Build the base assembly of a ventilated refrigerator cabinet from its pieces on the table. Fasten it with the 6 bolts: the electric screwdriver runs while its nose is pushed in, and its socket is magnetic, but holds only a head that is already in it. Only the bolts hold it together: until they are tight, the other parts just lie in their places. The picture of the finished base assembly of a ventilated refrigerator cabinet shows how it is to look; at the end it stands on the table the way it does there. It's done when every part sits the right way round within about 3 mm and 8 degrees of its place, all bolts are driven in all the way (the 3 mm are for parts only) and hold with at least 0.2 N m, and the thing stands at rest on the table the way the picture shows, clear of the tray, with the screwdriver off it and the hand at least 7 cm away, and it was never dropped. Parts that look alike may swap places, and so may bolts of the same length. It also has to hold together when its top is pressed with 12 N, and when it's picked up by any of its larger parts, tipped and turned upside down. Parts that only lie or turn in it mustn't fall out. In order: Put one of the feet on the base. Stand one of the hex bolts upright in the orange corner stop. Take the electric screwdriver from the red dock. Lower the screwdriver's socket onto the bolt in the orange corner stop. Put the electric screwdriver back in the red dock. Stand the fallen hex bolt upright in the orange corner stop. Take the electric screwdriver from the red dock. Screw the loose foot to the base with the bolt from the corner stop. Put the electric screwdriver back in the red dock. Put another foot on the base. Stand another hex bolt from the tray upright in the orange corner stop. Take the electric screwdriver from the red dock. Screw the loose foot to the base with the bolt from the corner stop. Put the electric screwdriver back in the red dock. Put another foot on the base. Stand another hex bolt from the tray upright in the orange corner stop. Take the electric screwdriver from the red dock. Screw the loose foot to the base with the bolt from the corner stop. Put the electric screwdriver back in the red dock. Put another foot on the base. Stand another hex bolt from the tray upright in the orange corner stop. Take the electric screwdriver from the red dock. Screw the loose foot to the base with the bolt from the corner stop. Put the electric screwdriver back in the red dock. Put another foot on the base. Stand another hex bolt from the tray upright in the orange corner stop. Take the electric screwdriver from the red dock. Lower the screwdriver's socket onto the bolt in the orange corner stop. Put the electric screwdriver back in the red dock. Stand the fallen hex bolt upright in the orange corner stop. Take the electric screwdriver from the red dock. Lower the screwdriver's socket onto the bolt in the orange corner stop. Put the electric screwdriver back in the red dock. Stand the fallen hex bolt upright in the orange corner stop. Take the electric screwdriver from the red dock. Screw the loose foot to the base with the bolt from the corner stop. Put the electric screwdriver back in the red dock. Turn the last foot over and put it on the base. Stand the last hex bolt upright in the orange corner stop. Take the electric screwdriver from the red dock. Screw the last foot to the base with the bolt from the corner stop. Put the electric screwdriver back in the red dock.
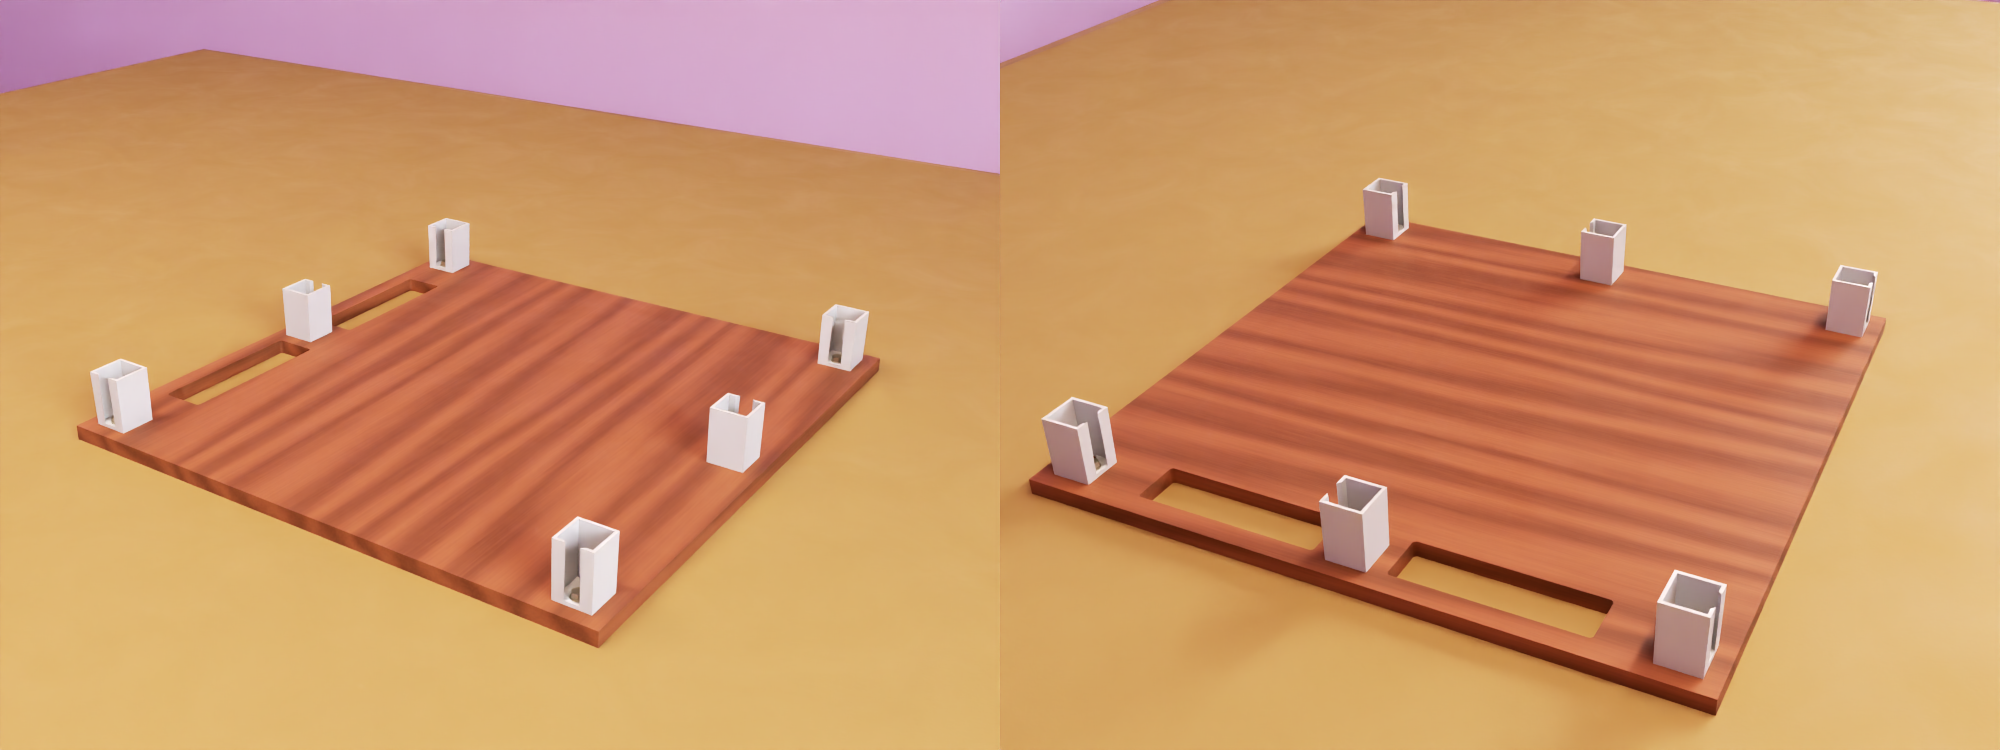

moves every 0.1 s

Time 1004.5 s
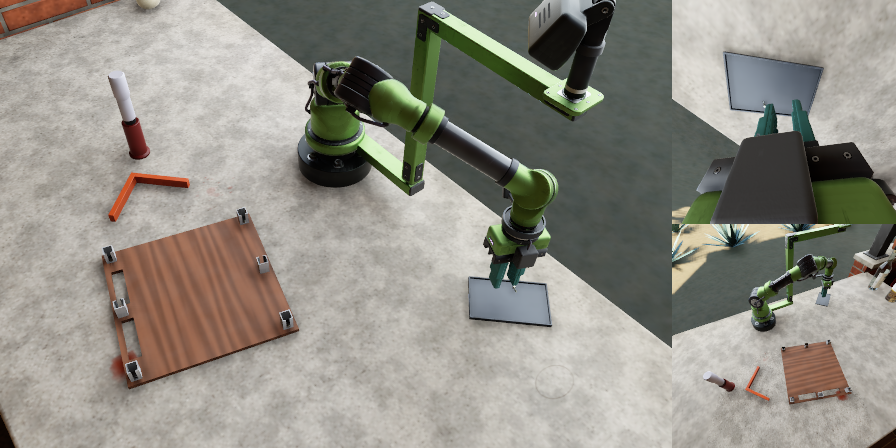C547 R575730426498600498403497477024e508645457

R530515508502492497500e511528486
R519515504501495498500e507523489
R509513501
R502509500e499510495
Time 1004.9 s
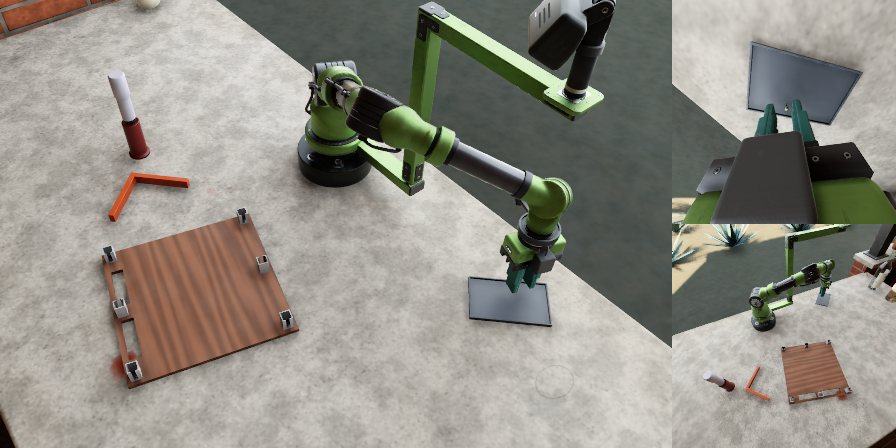C547 R583736428500600499404500470024e512655453

R500505500
hold
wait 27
R500500500500500500497
R500501500
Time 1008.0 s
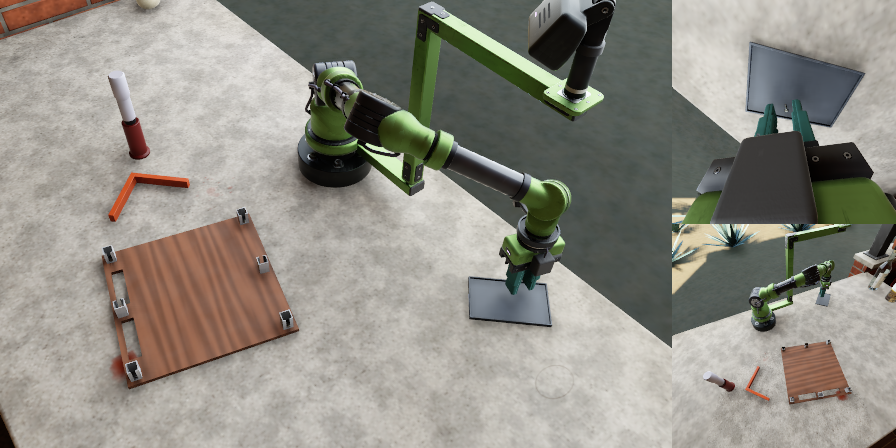C547 R583737428500600499404500471024e512656452

R499502500500501500500
R499504500
R499505500500502500500
R499506500500502500497
